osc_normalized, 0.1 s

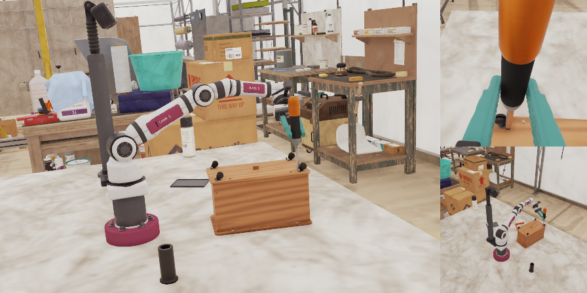R 515 -137 292, -14 -89 -43, -99 16 -2, 29. Camera -60 -1504 608, 23 95 -22, 96 -25 -8

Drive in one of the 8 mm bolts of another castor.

[0.002, -0.004, -0.005, 0.000, 0.000, 0.000, 0.99]
